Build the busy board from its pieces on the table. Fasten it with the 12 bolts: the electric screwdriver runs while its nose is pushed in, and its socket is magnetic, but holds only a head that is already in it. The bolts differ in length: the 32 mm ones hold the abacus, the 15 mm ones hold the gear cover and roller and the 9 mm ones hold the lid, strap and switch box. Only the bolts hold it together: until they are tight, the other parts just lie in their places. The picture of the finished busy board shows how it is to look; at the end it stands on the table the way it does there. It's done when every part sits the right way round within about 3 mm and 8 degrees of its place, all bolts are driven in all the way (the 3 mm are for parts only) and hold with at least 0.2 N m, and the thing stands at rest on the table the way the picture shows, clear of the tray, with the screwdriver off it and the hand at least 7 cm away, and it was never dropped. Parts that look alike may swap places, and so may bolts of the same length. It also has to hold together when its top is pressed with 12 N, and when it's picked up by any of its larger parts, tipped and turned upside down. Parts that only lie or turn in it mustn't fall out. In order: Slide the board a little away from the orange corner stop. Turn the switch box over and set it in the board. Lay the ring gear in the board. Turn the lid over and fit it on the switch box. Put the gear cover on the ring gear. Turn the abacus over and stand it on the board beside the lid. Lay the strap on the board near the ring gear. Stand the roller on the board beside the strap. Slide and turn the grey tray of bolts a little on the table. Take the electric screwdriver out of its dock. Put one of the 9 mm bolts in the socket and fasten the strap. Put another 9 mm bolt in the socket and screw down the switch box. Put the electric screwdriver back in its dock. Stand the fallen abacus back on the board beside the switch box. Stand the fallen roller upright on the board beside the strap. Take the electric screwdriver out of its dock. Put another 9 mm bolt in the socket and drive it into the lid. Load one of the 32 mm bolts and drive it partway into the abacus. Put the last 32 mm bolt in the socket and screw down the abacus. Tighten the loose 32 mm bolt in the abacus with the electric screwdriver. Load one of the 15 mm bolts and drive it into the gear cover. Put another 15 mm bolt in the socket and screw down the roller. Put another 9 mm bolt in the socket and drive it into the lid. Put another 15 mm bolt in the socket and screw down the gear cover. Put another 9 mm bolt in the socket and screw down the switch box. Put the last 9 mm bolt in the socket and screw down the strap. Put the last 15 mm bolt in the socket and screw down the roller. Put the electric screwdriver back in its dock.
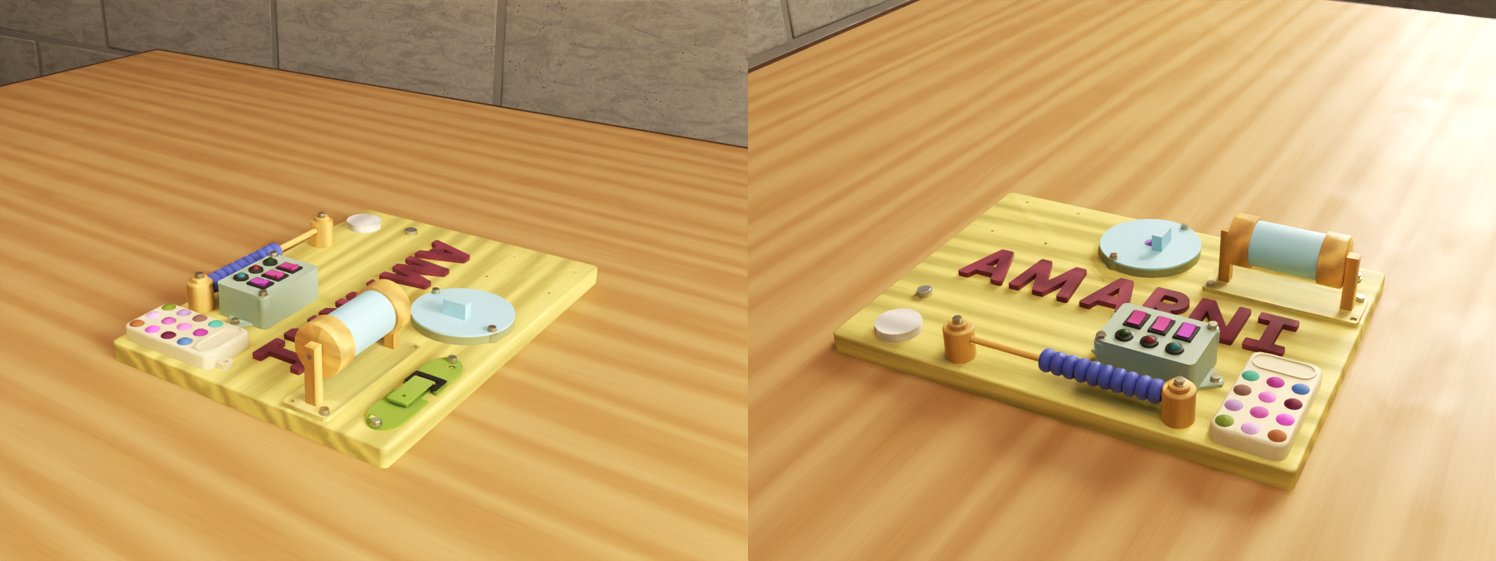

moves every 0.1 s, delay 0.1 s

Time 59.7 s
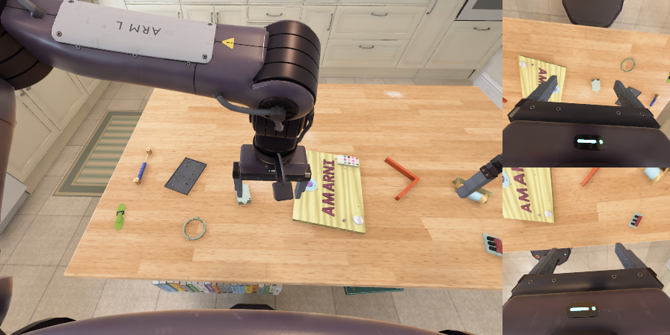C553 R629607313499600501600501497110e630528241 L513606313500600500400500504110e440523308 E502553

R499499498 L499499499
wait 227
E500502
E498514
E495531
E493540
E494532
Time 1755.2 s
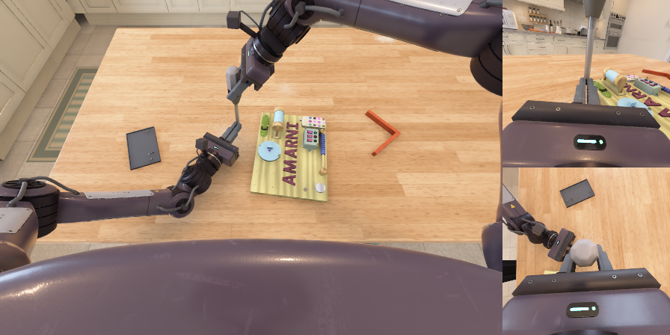C562 R491610364441581499500501600034e585542311 L493642365550501587586501450003e405597280 E500562

R501505498
R501502498
R501499498
R501497498
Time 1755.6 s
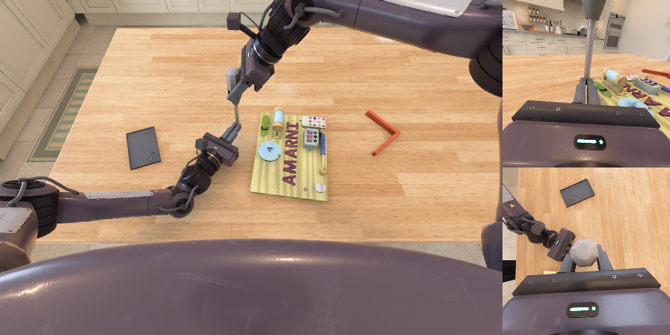C562 R491610364441581499500500600034e585542311 L493642365550501586586501450003e405597280 E500562

R501497498
R501498498
hold
R500499498
hold
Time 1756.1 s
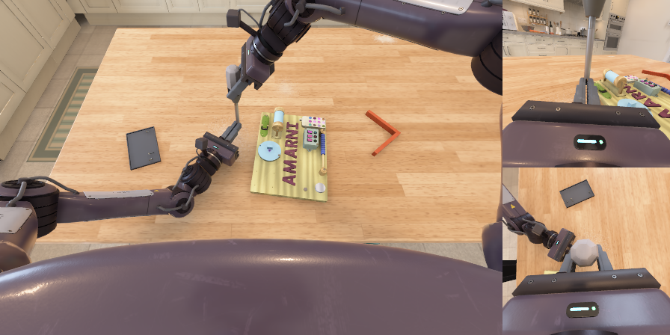C562 R491609364441581500500500600034e585541311 L493641365550500586586501450003e405597280 E500562

hold
hold
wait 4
L501499499500499500515
L501499499500499500513
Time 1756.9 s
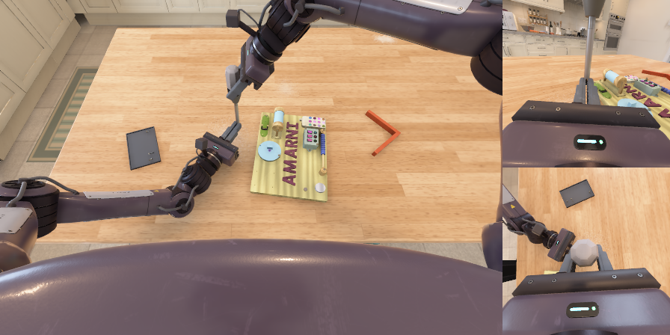C562 R490609364441581500500500600034e585541311 L493641365550500586586501450003e405597280 E500562

hold
L500499499
hold
R501498499
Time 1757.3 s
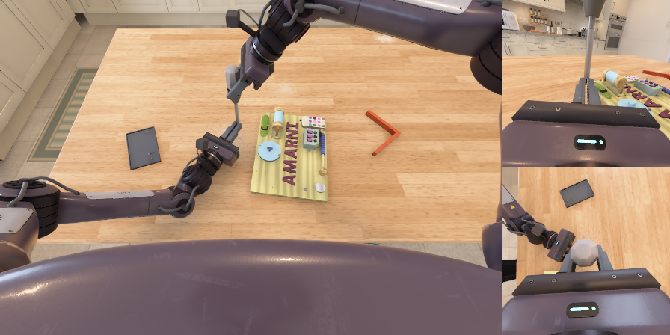C562 R490609364441581500500500600034e584541311 L493641365549500587587501451012e405597280 E500562

hold
hold
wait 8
R500497499
R500495499
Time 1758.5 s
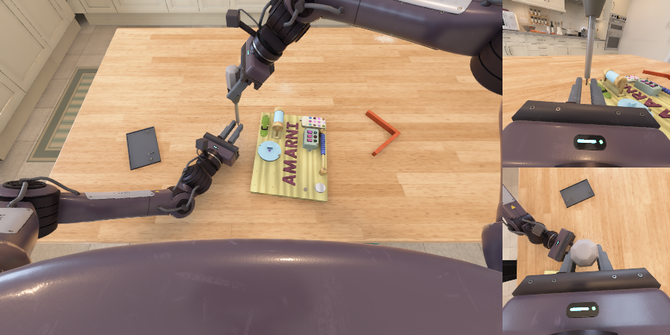C562 R491609364441581499500501600034e584541311 L493641365550500587587501450016e405597280 E500562

R501490498
R501487498e498492499
R501487498 Le502498503
R500489498
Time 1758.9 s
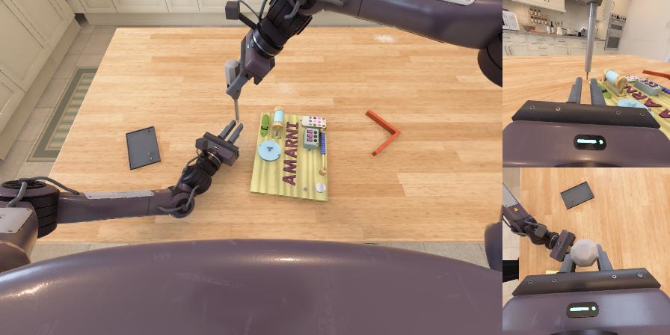C562 R490605364441581500500501600034e584539311 L493641365549500587587501451016e405597280 E500562

R501493499
hold
hold
hold
hold
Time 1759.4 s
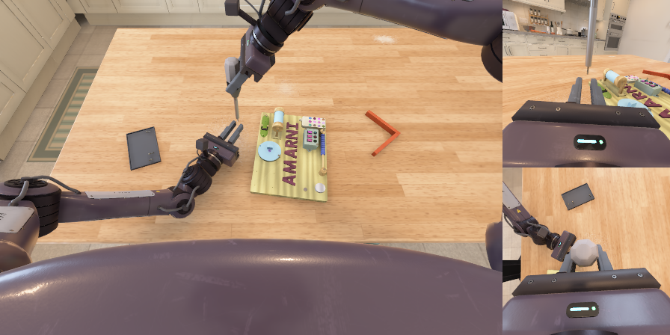C562 R491604364441581499500501600034e584538310 L493642365550500587587501450016e406597281 E500562

hold
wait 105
R502498498
R506498495
R513498492
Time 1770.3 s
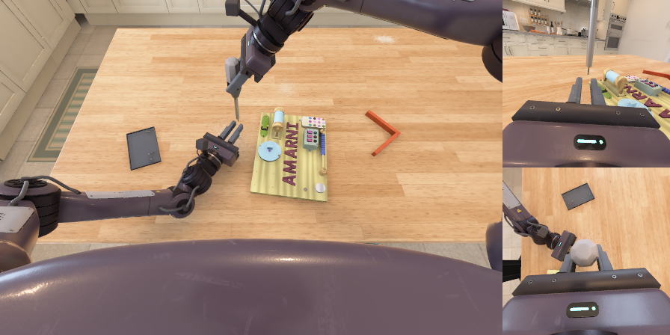C562 R491604363441581499500501600034e585538310 L493642365550500587587501450016e406597281 E500562

R522498488
R528498484
R530499482
R528501484
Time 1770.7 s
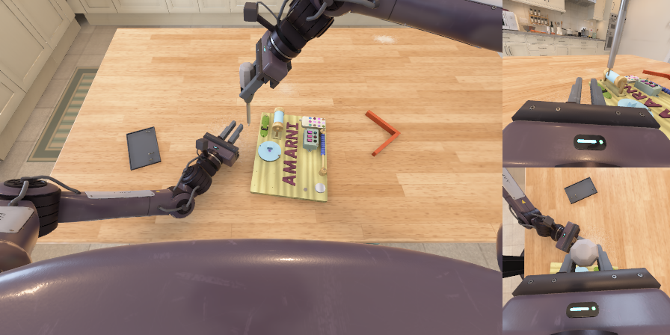C562 R501604358441581500500500600034e594538307 L493642365550500587587501450016e405597281 E500562

R520508488
R512515492499500501500
R506521496
R503523498
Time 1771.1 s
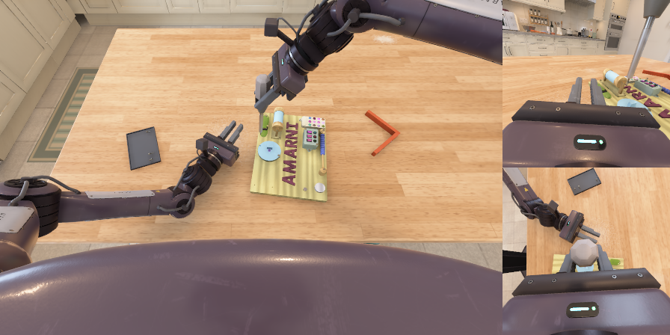C562 R508609354440580499500501600034e602541302 L493642365550500587587501450016e405597281 E500562

R501522499
R500520498
R500515498
R500510498
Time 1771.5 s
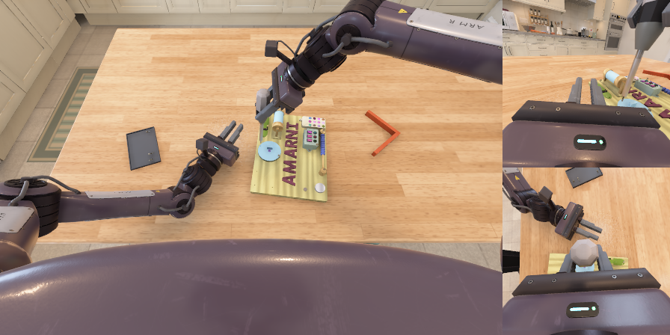C562 R509619354440580499500501600034e602546302 L493642365550500587587501450016e405597281 E500562

R500505499
R500502499
R500500499
hold
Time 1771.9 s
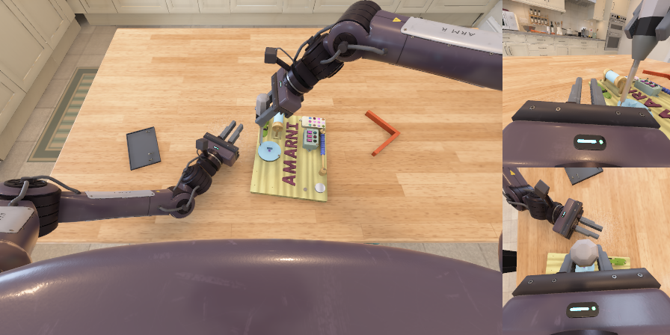C562 R509622354440580499500501600034e602547303 L493642365550500587587501450016e405597281 E500562

hold
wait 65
R500500499
hold
R500500499
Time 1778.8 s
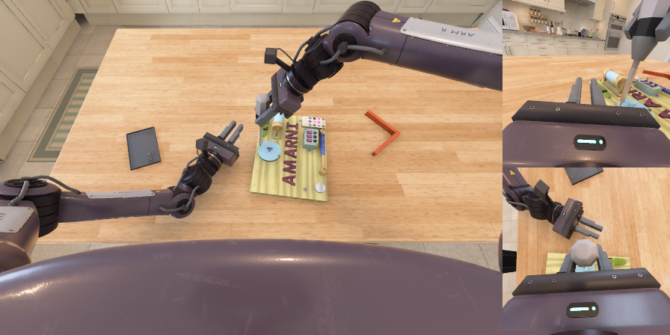C562 R508622354440580499500501600034e602548303 L493642365550500587587501450016e405597281 E500562

hold
R501500499e497497502
R501501499 Le501500501
R500501498e497500502
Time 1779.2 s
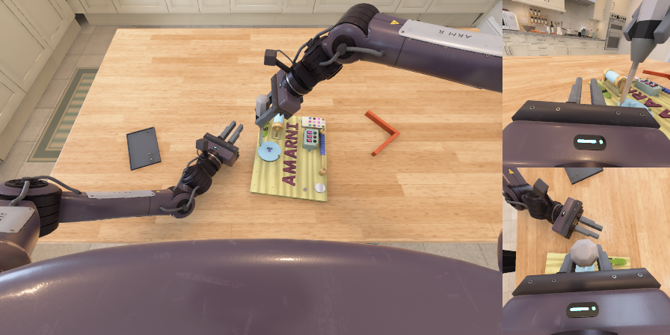C562 R509624354440580499500501600034e602549303 L493643365549500587587501451016e406597281 E500562

R500502497 Le498503501
R500501498e497498502
Le498503501
Re497496502
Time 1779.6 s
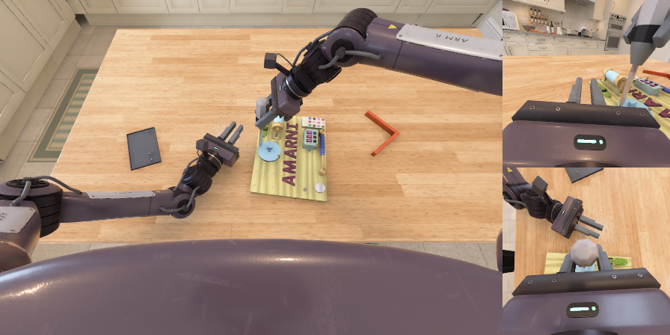C562 R508625354440580499500501600034e602549303 L493643365550500587587501450016e406597281 E500562

Le499503501
Re497497502
Le498503501
Re497497502
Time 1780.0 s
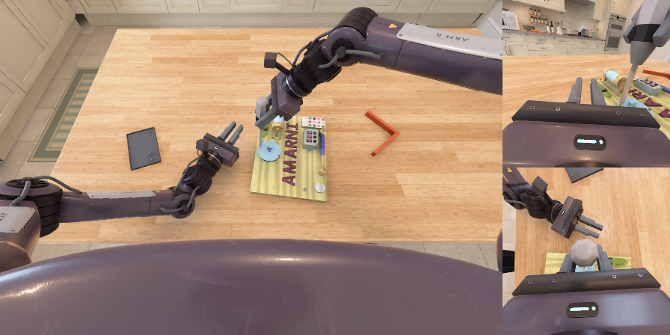C562 R508625354440580499500501600034e602549303 L493643365550500587587501450016e406597281 E500562

Le499503501
Re497497502
Le498503500
Re497497502
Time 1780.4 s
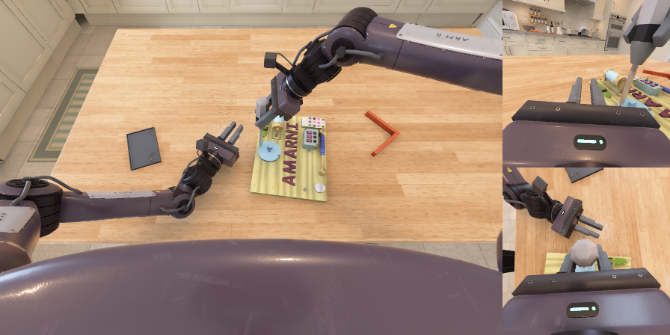C562 R508625354440580499500501600034e602549303 L493643365550500587587501450016e406597281 E500562

Le499503501
Re497497502
Le498503501
Re497496502
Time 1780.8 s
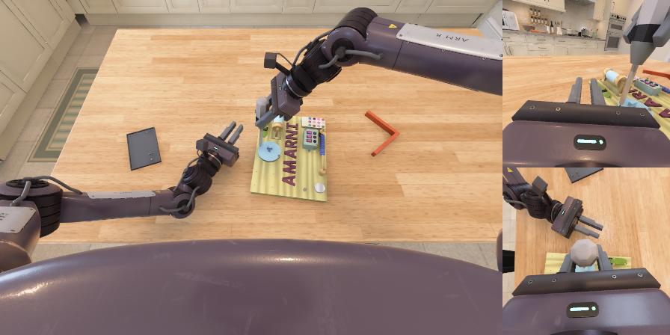C562 R508625354440580499500501600034e602549303 L493643365550500587587501450016e406597281 E500562

Le498504501
Re497497502
Le498503501
Re497497502
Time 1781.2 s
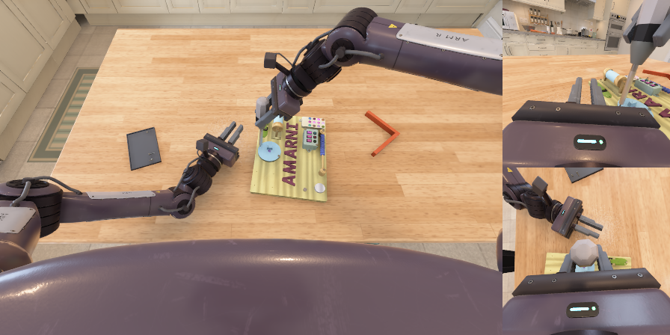C562 R508625354440580499500501600034e602549303 L493643365550500587587501450016e406598281 E500562

Le498503501
Re497497502
Le498503501
Re497496502
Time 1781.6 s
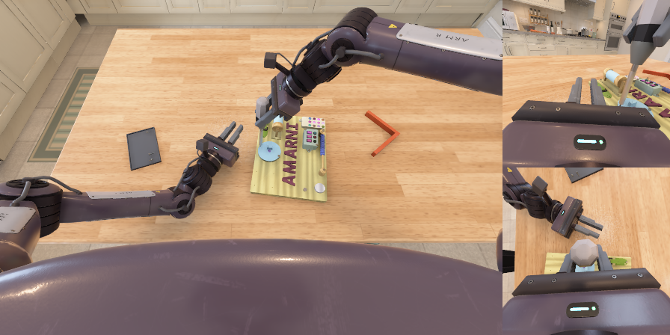C562 R508625354440580499500501600034e602549303 L493643365550500587587501450016e406597281 E500562

Le498503501
Re497497502
Le498503501
Re497497501
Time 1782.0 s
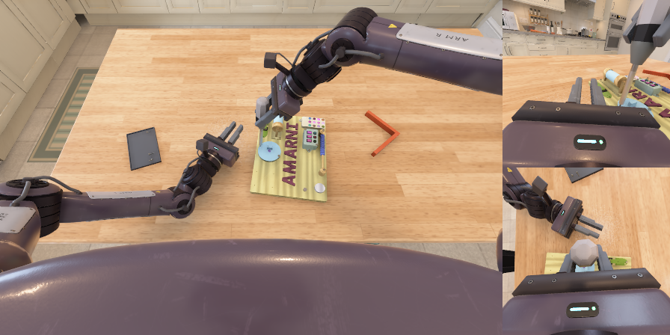C562 R508625354440580499500501600034e602549303 L493643365550500587587501450016e406597281 E500562

hold
R500494499
R501495498
R501493499
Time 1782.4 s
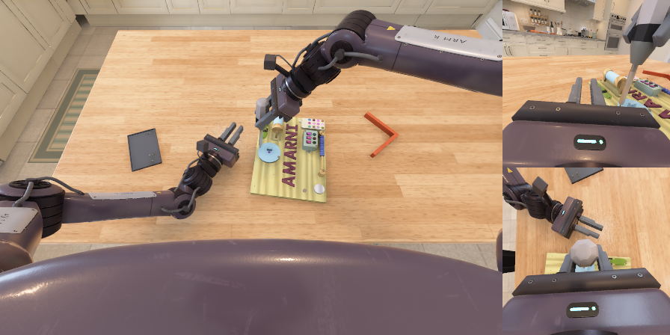C562 R508625354440580499500501600034e602549303 L493644365550500587587501450016e406598281 E500562

hold
hold
R500500499
R500501499
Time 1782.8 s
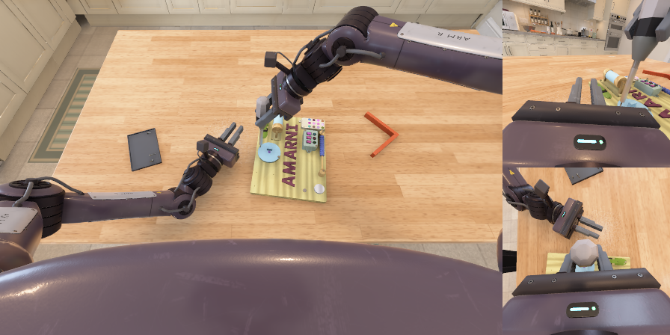C562 R509624354440580499500501600034e602549303 L493644365550500587587501450016e406598281 E500562

R500501499
R500500499
R501500498
R501500498
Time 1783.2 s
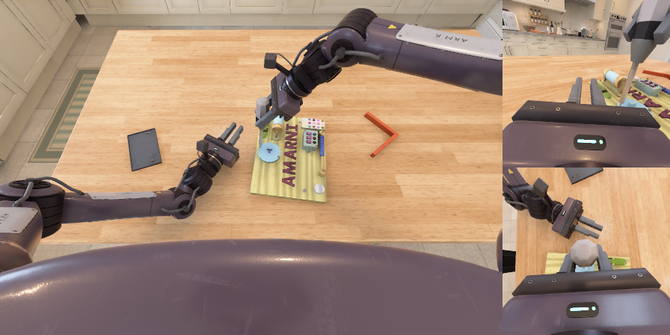C562 R509625354440580499500501600034e602549303 L493644365550500587587501450016e406598281 E500562

hold
R500499499500500499500
hold
hold
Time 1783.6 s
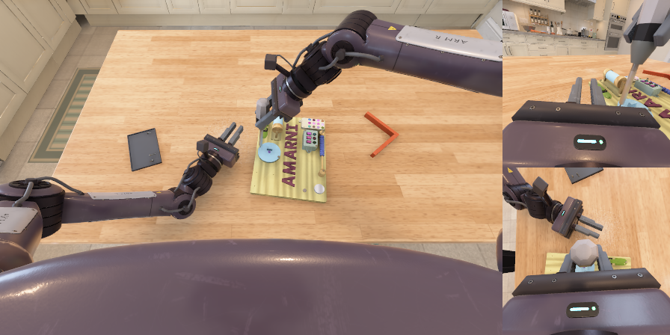C562 R509625354440580499500501600034e602549303 L493644365550500587587501450016e406598281 E500562

hold
hold
hold
hold
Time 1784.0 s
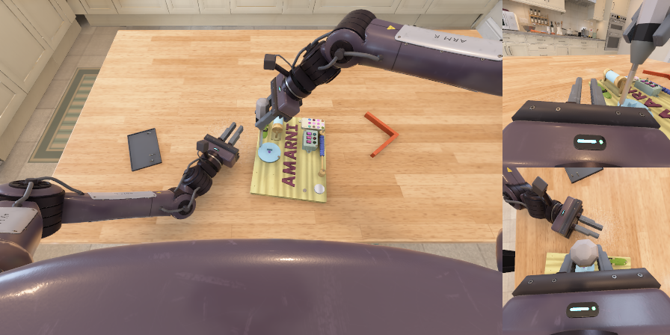C562 R509625354441581499500501600034e602549303 L493644365550500587587501450016e406598281 E500562

hold
hold
R501499499
R500500499
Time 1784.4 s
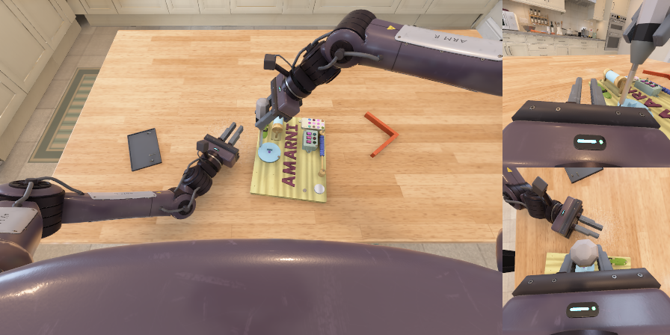C562 R509625354441581499500501600034e602549303 L493644365550500587587501450016e406598281 E500562

hold
hold
hold
hold
hold
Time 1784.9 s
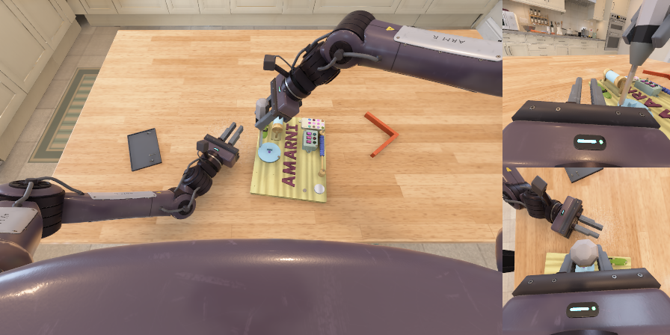C562 R508626354441581499500501600034e601549303 L493644365550500587587501450016e406598281 E500562

hold
hold
hold
hold
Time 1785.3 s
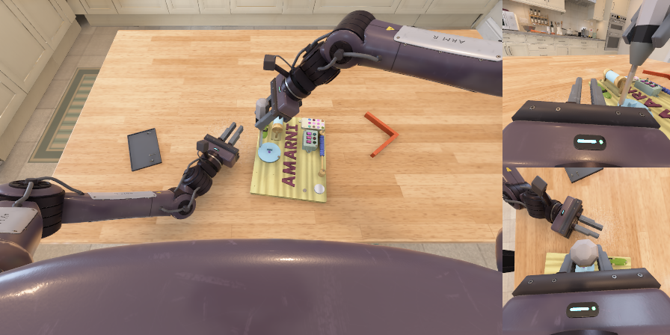C562 R508626354441581499500501600034e601549303 L493644365550500587587501450016e406598281 E500562

hold
hold
hold
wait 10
L503500495498501501500
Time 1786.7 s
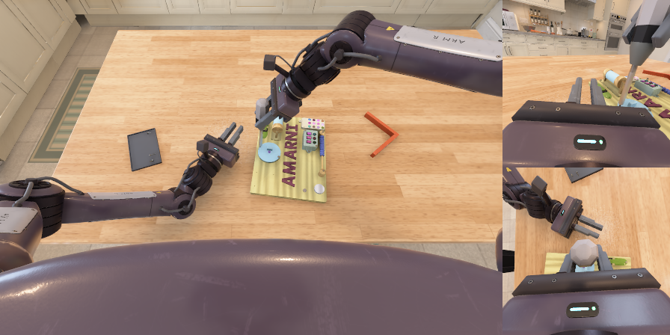C562 R508626354441581499500501600034e601549303 L493644365550500587587501450016e406598281 E500562

R501500499 L506501490495501503503
R501501499 L511502481490501507500
R501502498 L516504471485502510496
R501503498 L521505462481503512500
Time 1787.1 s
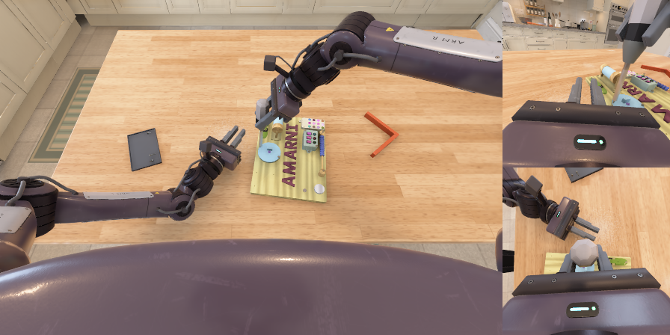C562 R509626354441580499500501600034e601550303 L496645361550510586586502449016e404595281 E500562

R502505498 L524507455478503514494
R502506498 L525507455478503514500
R503507499 L523509459479503513500
R502507499 L517509468483503511500
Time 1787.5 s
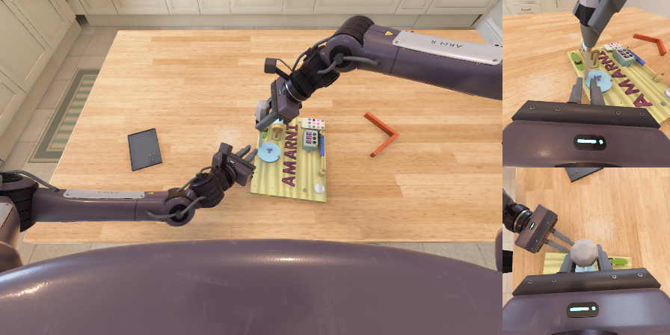C562 R509628354440580500500500600034e602551304 L506648343548545575584502445009e400591282 E500562

L511510476488502508500
R501505498 L507511486493501504500e506502505
R501505497 L504512493496501502500
L501510498
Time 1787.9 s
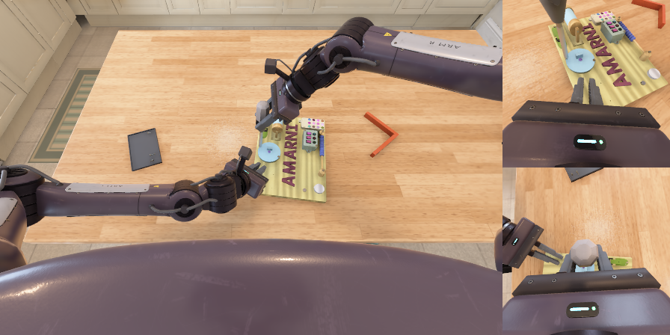C562 R509628354440580499500501600034e601551304 L512652333544564564582501442009e402591284 E500562

R502504497 L500507498
hold
R502505497 L500501499
R502505498
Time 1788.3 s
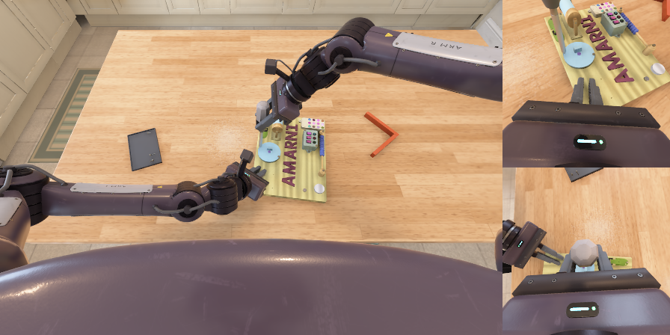C562 R509628354440580500500500600034e602551303 L512656332543565562581501442009e403592284 E500562

hold
R502505499
R501505499
R501505498
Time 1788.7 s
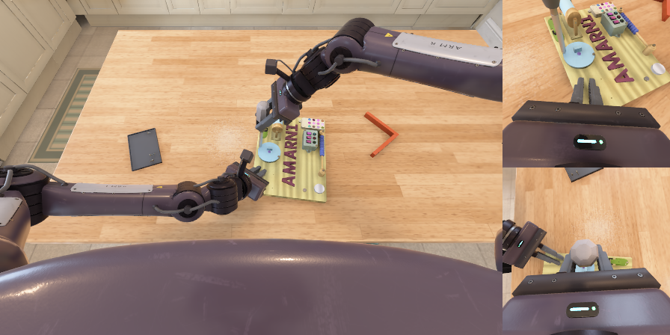C562 R509628354440580499500501600034e602551303 L512656332543565562581501442009e403592284 E500562

hold
hold
hold
hold
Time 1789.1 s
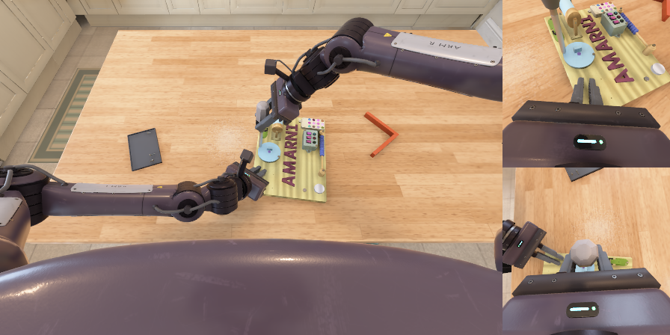C562 R509628354440580499500501600034e602551304 L512656332543565562581501442009e403592284 E500562

hold
hold
hold
hold
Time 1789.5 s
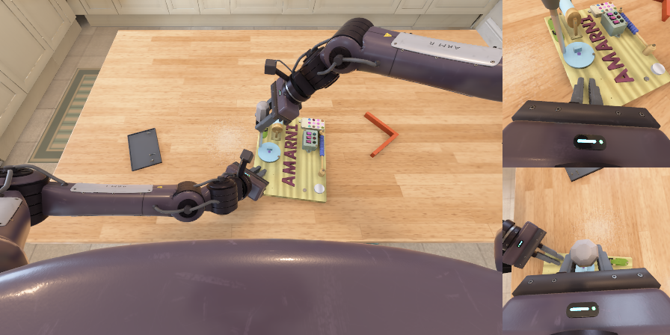C562 R509628354440580499500501600034e602551303 L512656332543565562581501442009e403592284 E500562

hold
R501505498
hold
hold
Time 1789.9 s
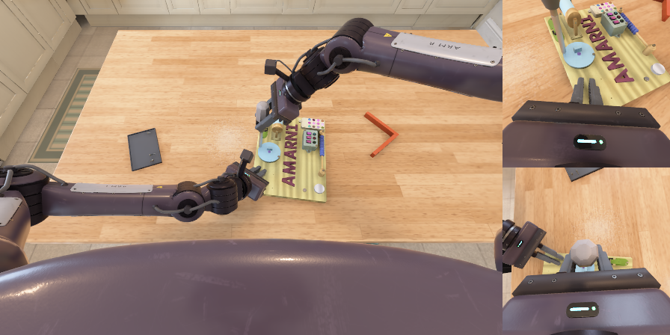C562 R509628354440580499500501600034e602551304 L512656332543565562581501442009e403592284 E500562

R502504498
hold
hold
R502505498
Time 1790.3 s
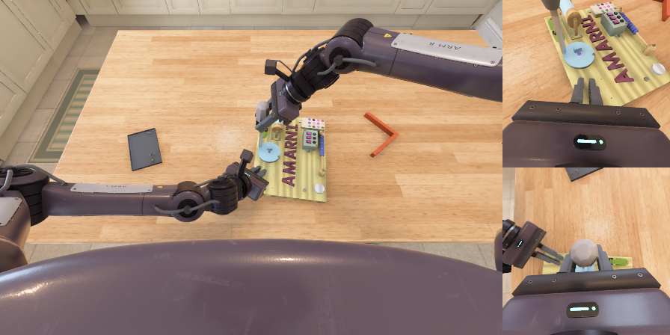C562 R509628354440580499500501600034e602551303 L512656332543565562581501442009e403592284 E500562

hold
hold
R501505498
hold
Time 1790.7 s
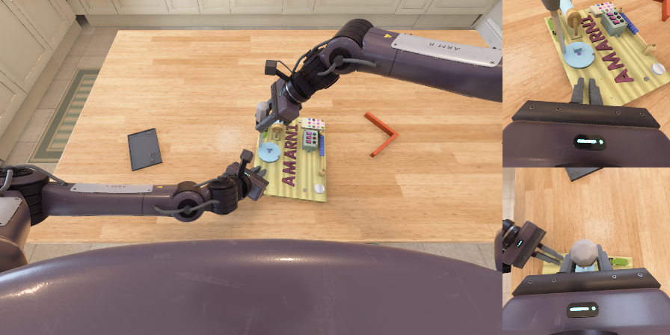C562 R509629354440580499500501600034e602551303 L512656332543565562581501442009e403592284 E500562

hold
hold
hold
hold
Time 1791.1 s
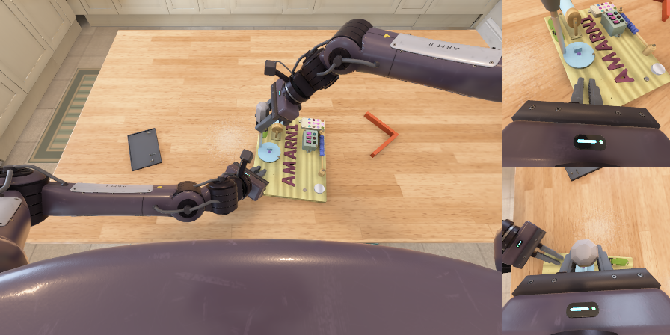C562 R509629354440580499500501600034e601551304 L512656332543565562581501442009e403592284 E500562

hold
hold
R501505497
hold
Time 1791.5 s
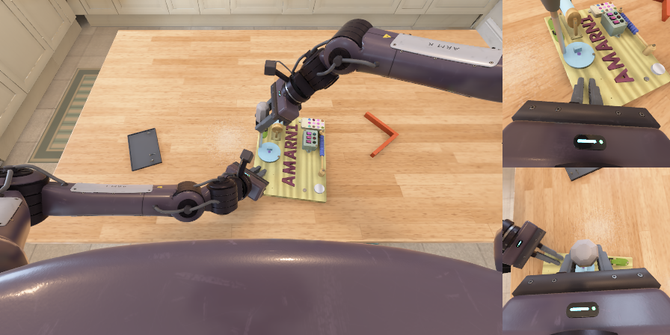C562 R509629354440580499500501600034e601551304 L512656332543565562581501442009e403592284 E500562

R502505498
R502505498
hold
hold
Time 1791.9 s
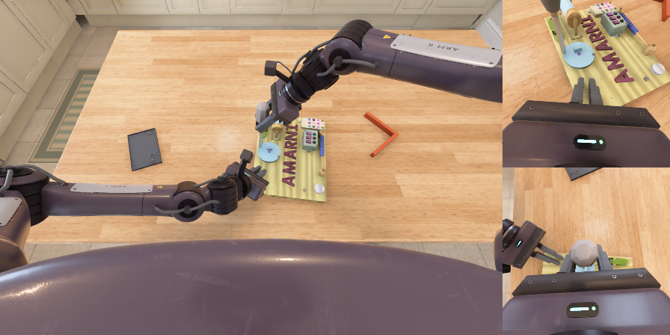C562 R509629354440580500500501600034e602552304 L512656332543565562581501442009e403592284 E500562

hold
hold
hold
R501505498
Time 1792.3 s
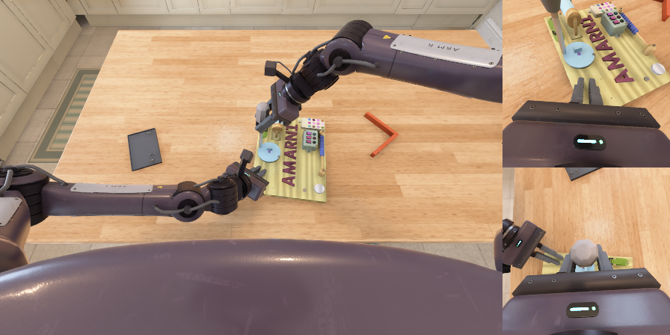C562 R509629354440580500500500600034e602552303 L512656332543565562581501442009e403592284 E500562

hold
hold
hold
hold
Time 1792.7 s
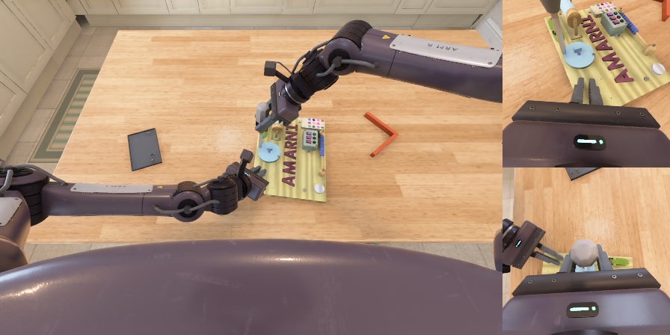C562 R509629354440580499500501600034e601552304 L512656332543565562581501442009e403592284 E500562

hold
hold
hold
R501505499
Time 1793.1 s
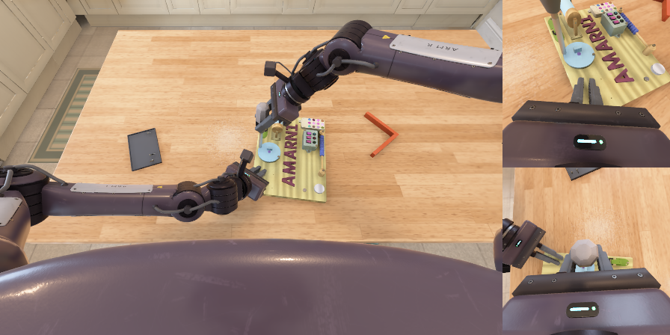C562 R509629354440580499499500600034e601552304 L512656332543565562581501442009e403592284 E500562

hold
R502505498
hold
hold
